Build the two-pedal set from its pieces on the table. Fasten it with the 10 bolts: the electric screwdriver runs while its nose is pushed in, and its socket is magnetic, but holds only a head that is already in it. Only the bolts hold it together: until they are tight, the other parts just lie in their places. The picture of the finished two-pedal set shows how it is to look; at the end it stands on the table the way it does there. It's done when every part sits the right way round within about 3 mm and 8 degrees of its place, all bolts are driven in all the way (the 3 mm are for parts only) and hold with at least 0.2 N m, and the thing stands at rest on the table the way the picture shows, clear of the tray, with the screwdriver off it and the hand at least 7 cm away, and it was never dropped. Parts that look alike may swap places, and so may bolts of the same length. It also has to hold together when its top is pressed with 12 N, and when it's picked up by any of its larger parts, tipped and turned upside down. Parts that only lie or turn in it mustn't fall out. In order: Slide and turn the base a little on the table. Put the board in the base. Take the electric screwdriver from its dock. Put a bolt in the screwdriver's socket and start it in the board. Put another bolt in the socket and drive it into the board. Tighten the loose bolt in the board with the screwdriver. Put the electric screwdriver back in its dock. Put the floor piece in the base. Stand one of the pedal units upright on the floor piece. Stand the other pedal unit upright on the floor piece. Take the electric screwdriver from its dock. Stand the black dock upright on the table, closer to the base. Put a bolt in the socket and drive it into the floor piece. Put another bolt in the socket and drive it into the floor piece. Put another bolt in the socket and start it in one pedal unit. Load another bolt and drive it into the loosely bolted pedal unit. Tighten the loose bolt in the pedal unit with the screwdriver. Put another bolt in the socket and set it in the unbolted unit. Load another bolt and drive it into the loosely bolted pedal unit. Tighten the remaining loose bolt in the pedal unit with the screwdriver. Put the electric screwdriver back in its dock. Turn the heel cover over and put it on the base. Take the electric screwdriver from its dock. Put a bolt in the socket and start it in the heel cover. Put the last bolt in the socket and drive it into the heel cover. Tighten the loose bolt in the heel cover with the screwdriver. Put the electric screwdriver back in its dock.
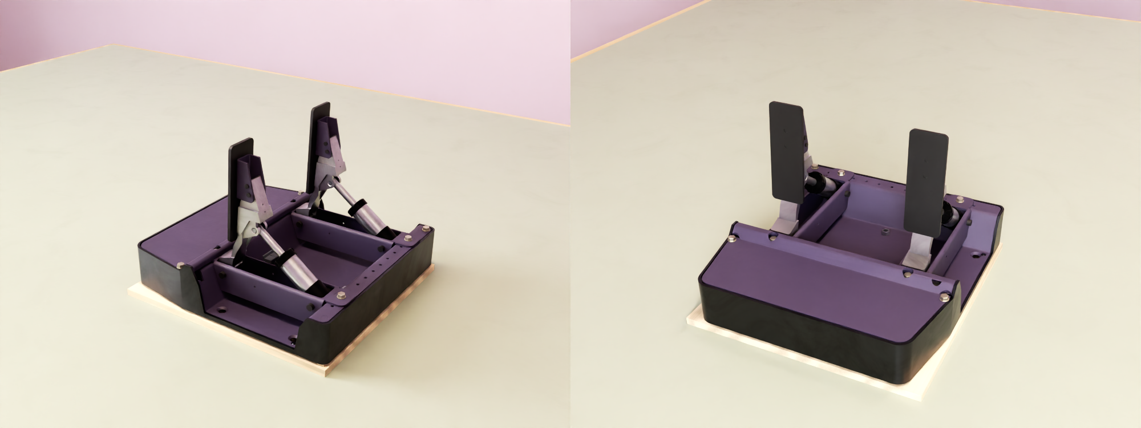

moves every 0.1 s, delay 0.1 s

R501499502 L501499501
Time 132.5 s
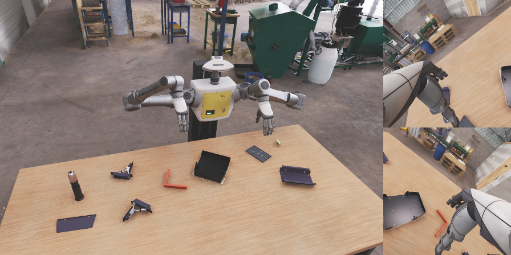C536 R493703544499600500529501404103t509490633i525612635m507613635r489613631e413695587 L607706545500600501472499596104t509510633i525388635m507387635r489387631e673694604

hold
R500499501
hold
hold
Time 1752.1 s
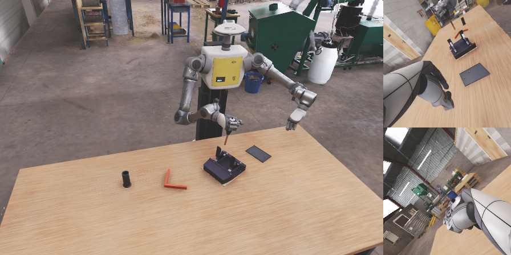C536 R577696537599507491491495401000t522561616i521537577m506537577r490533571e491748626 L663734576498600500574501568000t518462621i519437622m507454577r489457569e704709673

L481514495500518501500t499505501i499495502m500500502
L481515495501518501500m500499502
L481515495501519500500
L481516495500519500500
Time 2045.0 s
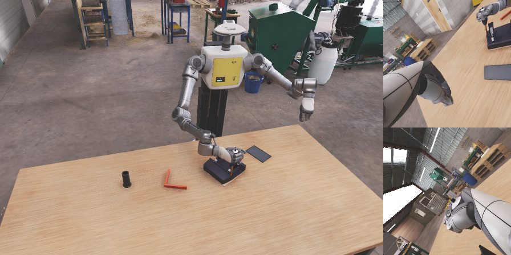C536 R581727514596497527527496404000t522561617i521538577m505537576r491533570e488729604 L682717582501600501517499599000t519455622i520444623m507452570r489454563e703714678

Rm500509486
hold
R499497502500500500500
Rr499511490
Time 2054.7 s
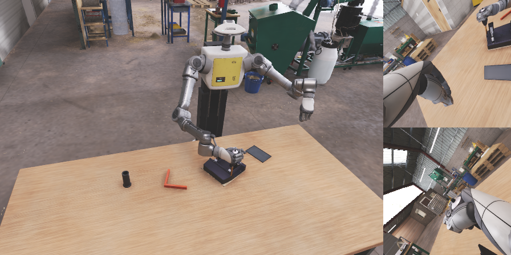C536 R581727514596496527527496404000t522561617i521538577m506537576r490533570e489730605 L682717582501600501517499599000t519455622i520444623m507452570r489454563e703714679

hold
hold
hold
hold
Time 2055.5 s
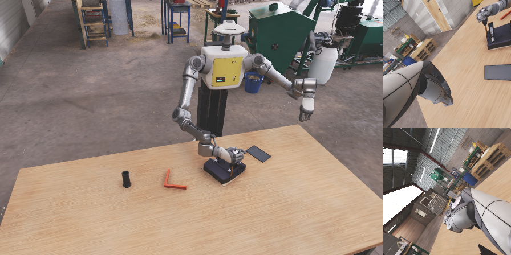C536 R581727514596496527527496404000t522561617i521538577m506537576r490533570e489730605 L682717582501600501517499599000t519455622i520444623m507452570r489454563e703714679

Ri501511483
hold
Rr499511490
hold
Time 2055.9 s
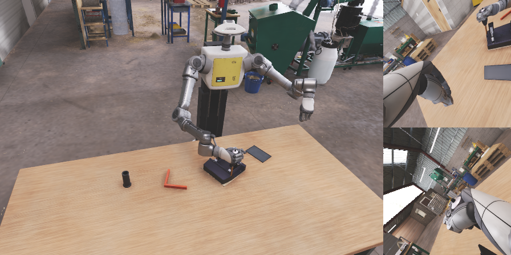C536 R581727514596496527527496404000t522561617i521538577m506537576r490533570e489730605 L682717582501600501517499599000t519455622i520444623m507452570r489454563e703714679

hold
hold
hold
hold
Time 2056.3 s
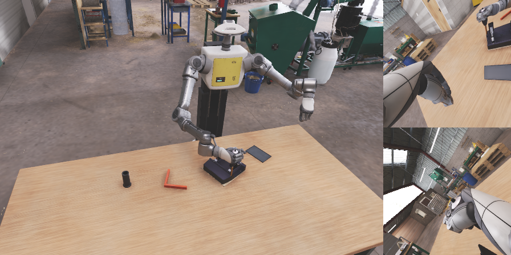C536 R581727514596496527527496404000t522561617i521538577m506537576r490533570e489730605 L682717582501600501517499599000t519455622i520444623m507452570r489454563e703714679

hold
hold
hold
R499499502
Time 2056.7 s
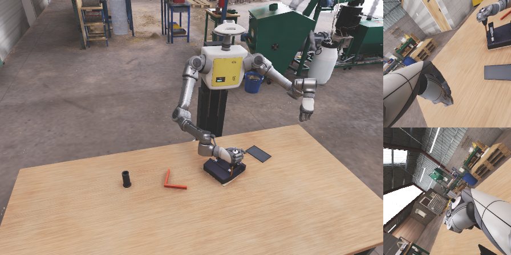C536 R581727514596496527527496404000t522561617i521538577m506537576r490533570e489730605 L682717582501600501517499599000t519455622i520444623m507452570r489454563e703714679

R499500502
hold
R499500501
hold
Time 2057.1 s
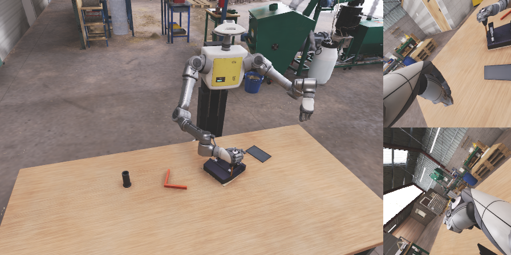C536 R581728514596496527527496404000t522561617i521538577m506537576r490533570e489730605 L682717582501600501517499599000t519455622i520444623m507452570r489454563e703714679

hold
Rr499511489
hold
hold
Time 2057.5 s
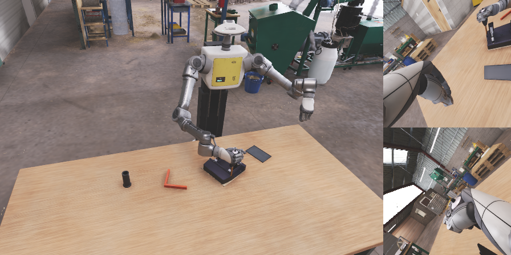C536 R581728514596496527527496404000t522561617i521538577m506537576r490533570e489730605 L682717582501600501517499599000t519455622i520444623m507452570r489454563e703714679

hold
hold
hold
hold
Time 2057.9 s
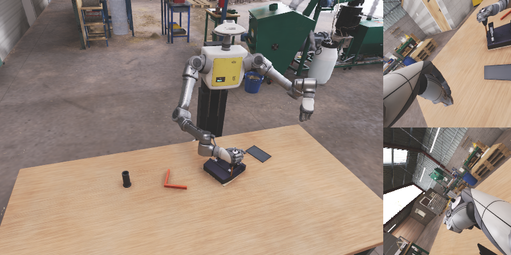C536 R581728514596497527527496404000t522561617i521538577m506537576r490533570e489730605 L682717582501600501517499599000t519455622i520444623m507452570r489454563e703714678

hold
hold
hold
hold
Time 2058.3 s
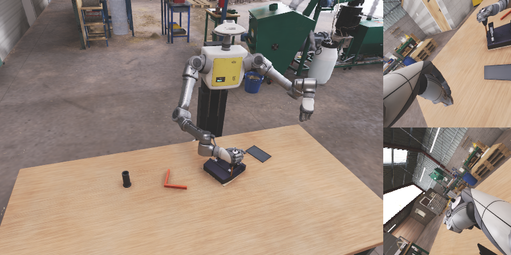C536 R581728514596497527527496404000t522561617i521538577m506537576r490533570e489730605 L682717582501600501517499599000t519455622i520444623m507452570r489454563e703714678

hold
hold
hold
hold
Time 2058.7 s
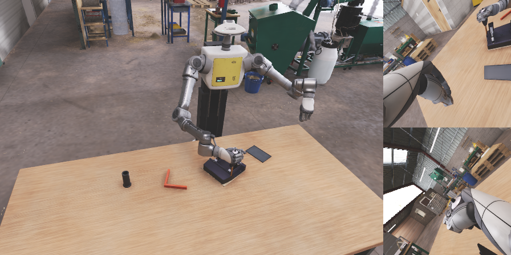C536 R581728514596497527527496404000t522561617i521538577m506537576r490533570e489730605 L682717582501600501517499599000t519455622i520444623m507452570r489454563e703714678

hold
hold
hold
hold
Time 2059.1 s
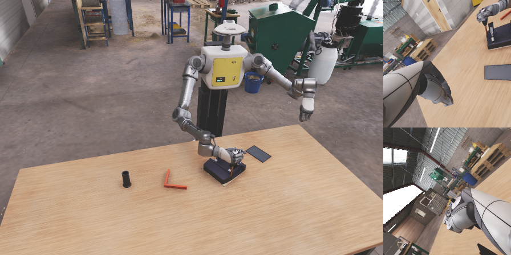C536 R581728514596497527527496404000t522561617i521538577m506537576r490533570e489730605 L682717582501600501517499599000t519455622i520444623m507452570r489454563e703714678

Rm500509485
hold
hold
R499498501
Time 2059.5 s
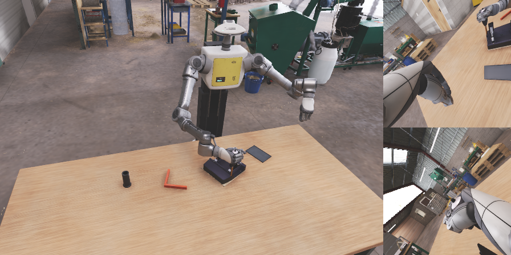C536 R581728514596497527527496404000t522561617i521538577m506537576r490533570e489730605 L682717582501600501517499599000t519455622i520444623m507452570r489454563e703714678

hold
hold
R498498501
hold
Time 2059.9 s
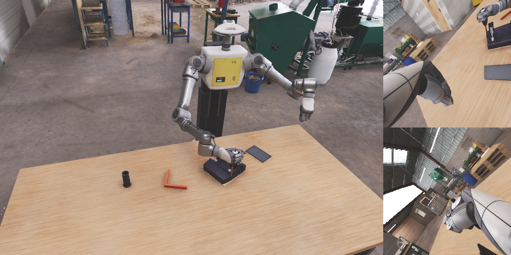C536 R581728514596496527527496404000t522561617i521538577m506537576r490533570e489730605 L682717582501600501517499599000t519455622i520444623m507452570r489454563e703714678

R498499501
hold
hold
Rm500509486
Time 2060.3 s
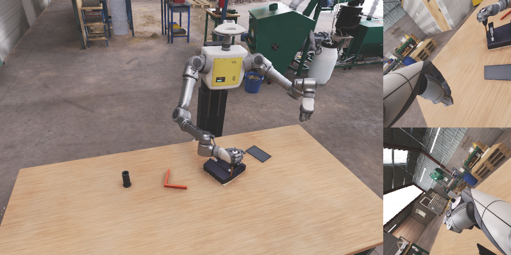C536 R581728514596496527527496404000t522561617i521538577m506537576r490533570e489730605 L682717582501600501517499599000t519455622i520444623m507452570r489454563e703714679

hold
hold
hold
R499499501
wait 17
R500500501
R501502501
R500503502
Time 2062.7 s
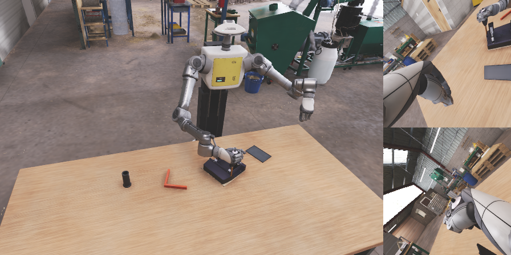C536 R581728514596496527527496404000t522561617i521538577m506537576r490533570e489730605 L682717582501600501517499599000t519455622i520444623m507452570r489454563e703714678

R499504502m501509486
R499504501
hold
hold
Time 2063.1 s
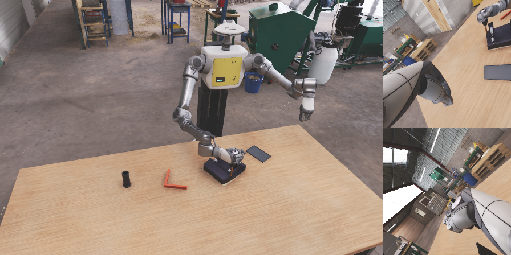C536 R581729514596497527527495404000t522561617i521538577m506537576r490533570e489730605 L682717582501600501517499599000t519455622i520444623m507452570r489454563e703714678

Rm500509486
hold
R499503502
hold
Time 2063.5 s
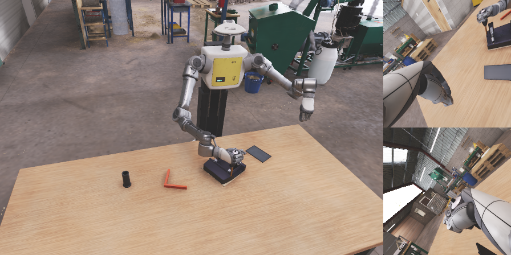C536 R581729514596498527527496404000t522561617i521538577m506537576r490533570e489730605 L682717582501600501517499599000t519455622i520444623m507452570r489454563e703714678

hold
R498502501
hold
hold
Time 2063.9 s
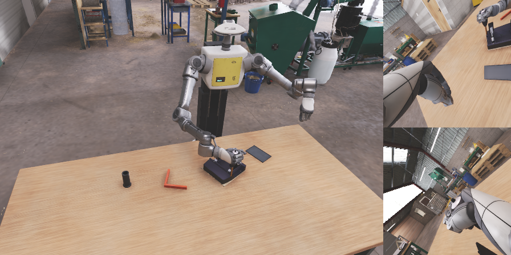C536 R582729514596498527527495404000t522561617i521538577m506537576r490533570e489730605 L682717582501600501517499599000t519455622i520444623m507452570r489454563e703714678

R499503501
hold
hold
Rm500509486
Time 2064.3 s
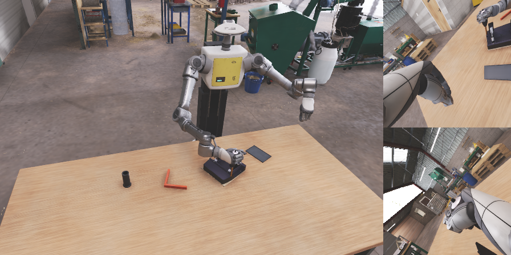C536 R582729514596498527527495404000t522561617i521538577m506537576r490533570e489730605 L682717582501600501517499599000t519455622i520444623m507452570r489454563e703714678

hold
hold
hold
hold
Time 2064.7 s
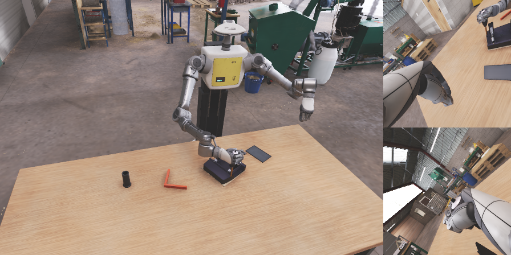C536 R582729514596498527527496404000t522561617i521538577m506537576r490533570e489730605 L682717582501600501517499599000t519455622i520444623m507452570r489454563e703714678

hold
hold
hold
R499502501
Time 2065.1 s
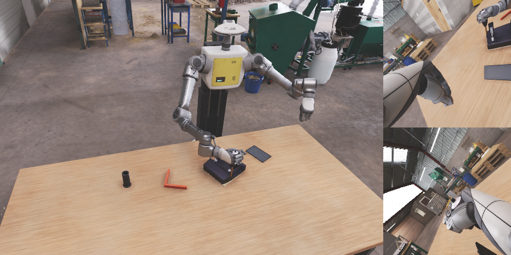C536 R582729514596498527527496404000t522561617i521538577m506537576r490533570e489730605 L682717582501600501517499599000t519455622i520444623m507452570r489454563e703714678

hold
hold
R499502502
R498503502
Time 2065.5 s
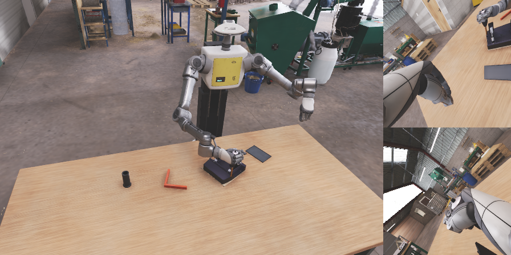C536 R582730514596498527527496404000t522561617i521538577m506537576r490533570e490730605 L682717582501600501517499599000t519455622i520444623m507452570r489454563e703714678

R498503501
hold
hold
hold
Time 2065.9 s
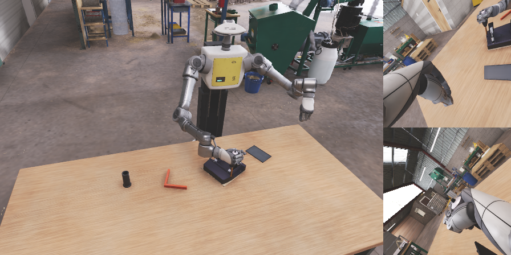C536 R581730514596498528527496404000t522561617i521538577m506537576r490533570e490731605 L682717582501600501517499599000t519455622i520444623m507452570r489454563e703714678

hold
hold
hold
hold
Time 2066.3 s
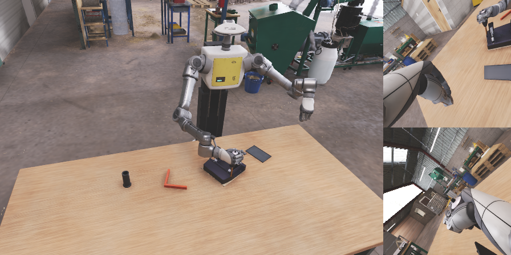C536 R581730514596498527527496404000t522561617i521538577m506537576r490533570e490731605 L682717582501600501517499599000t519455622i520444623m507452570r489454563e703714678

hold
hold
Rr499511490
Rm499510487
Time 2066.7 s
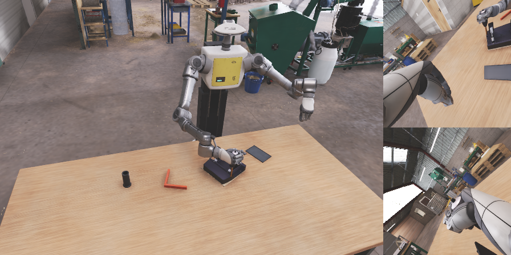C536 R581730514596498527527496404000t522561617i521538577m506537576r490533570e490731605 L682717582501600501517499599000t519455622i520444623m507452570r489454563e703714678

hold
R499499501
R498496501
R498496502501498499500
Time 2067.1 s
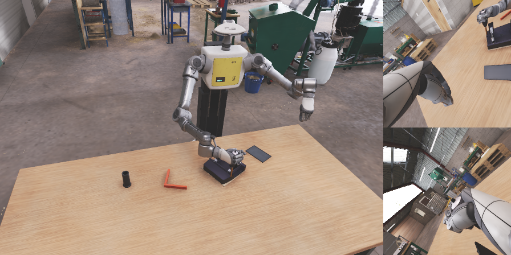C536 R582729514596498527527496404000t522561617i521538577m505537576r490533570e489730605 L682717582501600501517499599000t519455622i520444623m507452570r489454563e703714678

R497496503501495499500
R498495503m500509486
R499493502
R500490501500503501500m501509486
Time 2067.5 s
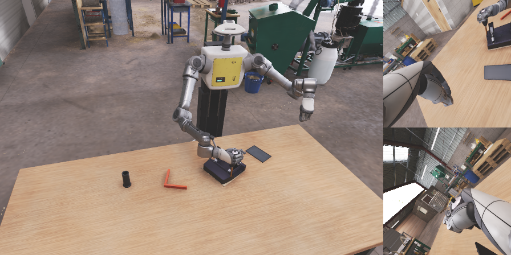C536 R581729515595496531531496405000t522561617i521538577m505537576r490533570e490730604 L682717581501600501517499599000t519455622i520444623m507452570r489454563e703714678

R500487500500505501500e493496499
R499487500500504500500
R499488500
R499492500
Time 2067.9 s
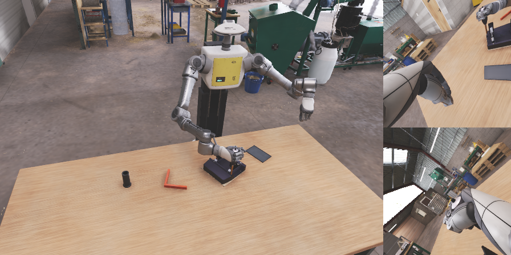C536 R581724514596496527527496404000t522561617i521538577m506537576r490533570e487729604 L682717582501600501517499599000t519455622i520444623m507452570r489454563e703714679

R500495501
hold
hold
hold
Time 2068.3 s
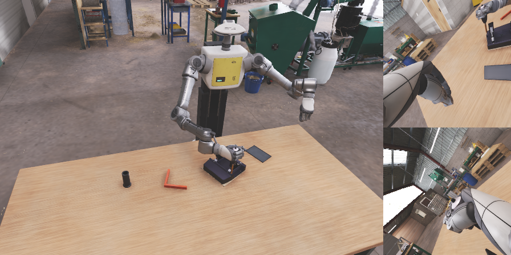C536 R581723514596496527527496404000t522561617i521538577m506537576r490533570e487728604 L682717582501600501517499599000t519455622i520444623m507452570r489454563e703714679

hold
hold
hold
hold
hold
Rr500511489
hold
Ri502511483
Rr499511489
hold
hold
Rm500509486
hold
Ri501511483
hold
hold
hold
hold
hold
hold
hold
hold
hold
hold
Rr499511490
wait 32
Rm500509485
hold
hold
R498498502
R497496504r498511490
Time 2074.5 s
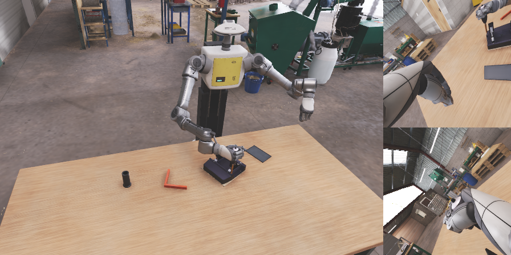C536 R581723514596496527527496404000t522561617i521538577m506537576r490533570e487729604 L682717582501600501517499599000t519455622i520444623m507452570r489454563e703714679

R494495509
R487494516499499501500
R478494522499498501500m500509486e473501511
R470495530500497501500
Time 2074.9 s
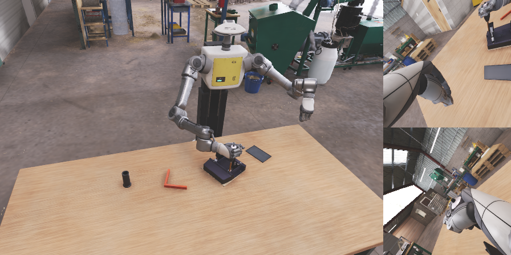C536 R576721520596497528528496404000t522561617i521538577m506537576r490533570e479729608 L682717582501600501517499599000t519455622i520444623m507452570r489454563e703714679

R465495535500497501500r499511489
R464496537499497500500
R464497537499496500500e466503527
R465498536500496500500r500511490
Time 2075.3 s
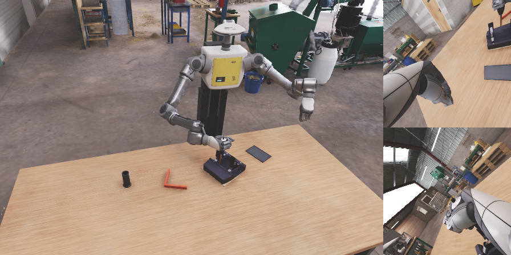C536 R562720536595497531531497405000t522561617i521538577m506537576r490533570e462731620 L681717582501600501517499599000t519455622i520444623m507452570r489454563e703714679

R466499533500496500500
R473501528
R480503521499497500500
R489503513
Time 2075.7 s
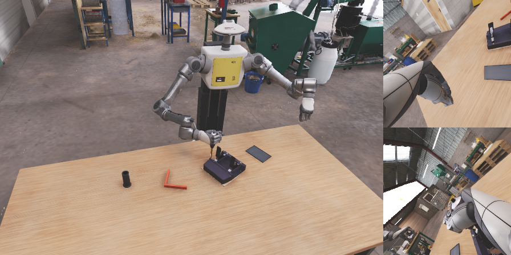C536 R551721548594497534534497406000t522561617i521538577m506537576r490533570e453732631 L681717582501600501517499599000t519455622i520444623m507452570r489454563e703714679

R495502506
R499501502
hold
hold
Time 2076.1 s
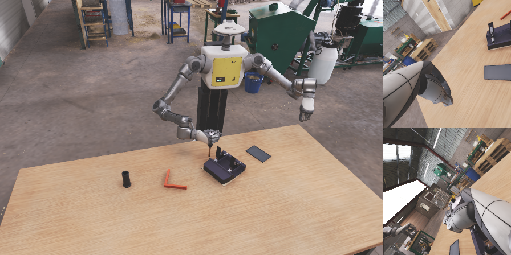C536 R550722549594497535535497406000t522561617i521538577m506537576r490533570e453733632 L681717582501600501517499599000t519455622i520444623m507452570r489454563e703714678

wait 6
Rr499511490
Rm501509486
hold
hold
Ri501511484
hold
hold
hold
Rm500509486
hold
hold
hold
hold
hold
R500499501
R501503501
R502506501
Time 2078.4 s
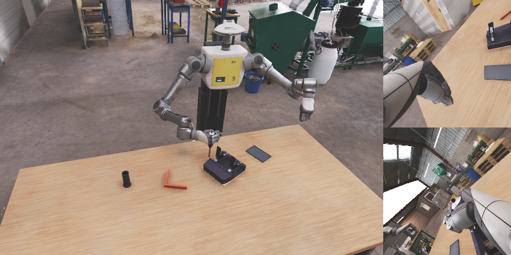C536 R550722549594497535535496406000t522561616i521538577m506537576r490533570e453733632 L681717582501600501517499599000t519455622i520444623m507452570r489454563e703714678

R502507501
R501506501
R500505501
R500503501
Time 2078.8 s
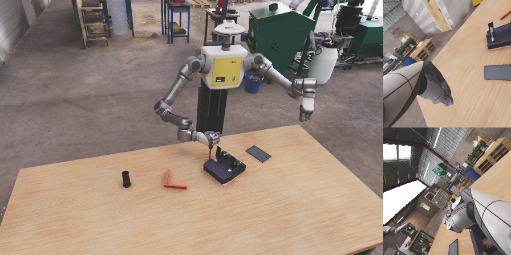C536 R551726549594496535535496406000t522561616i521538577m506537576r490533570e455735633 L681717582501600501517499599000t519455622i520444623m507452570r489454563e703714678

Rm500509487
hold
Ri502511483
hold
hold
Ri501511483
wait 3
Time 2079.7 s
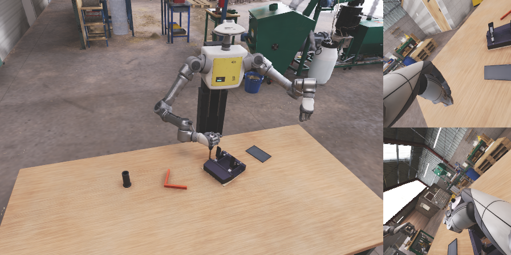C536 R551727549594497535535496406000t522561616i521538577m506537576r490533570e455735633 L681717582501600501517499599000t519455622i520444623m507452570r489454563e703714678

hold
hold
hold
hold
hold
hold
hold
Rr499511489
hold
hold
hold
hold
Rm500509486
hold
R499499501
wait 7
R500499501
R501500501
R501501501
R500501501r499511490
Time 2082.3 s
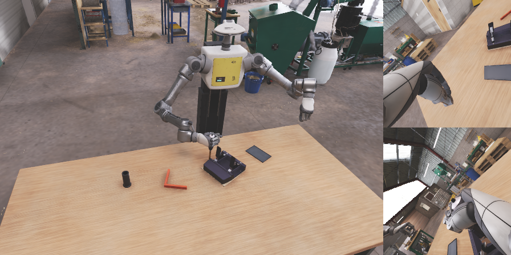C536 R551727549594497535535496406000t522561616i521538577m506537576r490533570e455735633 L681717582501600501517499599000t519455622i520444623m507452570r489454563e703714678

hold
hold
R500500501
hold
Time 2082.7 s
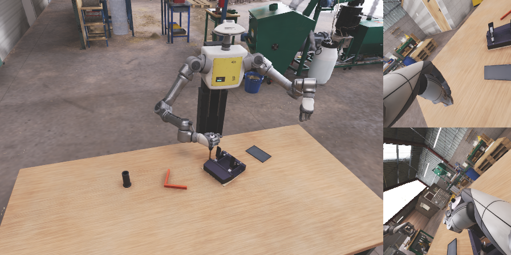C536 R551728549594497535535496406000t522561616i521538577m506537576r490533570e456735633 L681717582501600501517499599000t519455622i520444623m507452570r489454563e703714678

hold
hold
hold
hold
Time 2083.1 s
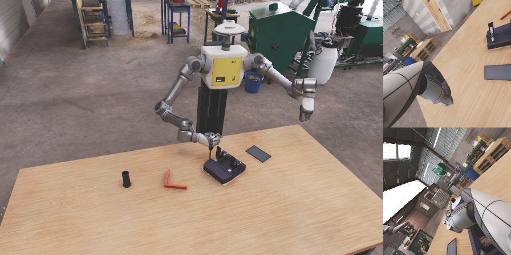C536 R551728549594497535535496406000t522561616i521538577m506537576r490533570e455735633 L682717582501600501517499599000t519455622i520444623m507452570r489454563e703714678

hold
hold
hold
hold
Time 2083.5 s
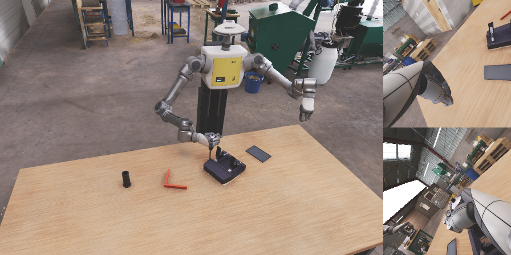C536 R552728549594497535535496406000t522561616i521538577m506537576r490533570e455735633 L682717582501600501517499599000t519455622i520444623m507452570r489454563e703714678

hold
hold
hold
hold
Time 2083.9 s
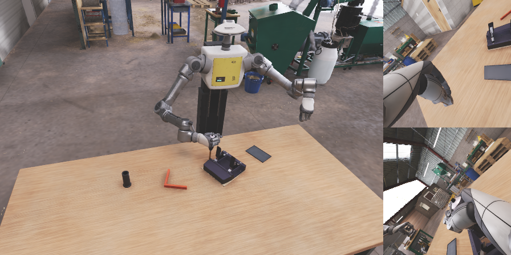C536 R552728549594497535535496406000t522561616i521538577m506537576r490533570e455735633 L682717582501600501517499599000t519455622i520444623m507452570r489454563e703714678

Rr499511489
hold
hold
hold
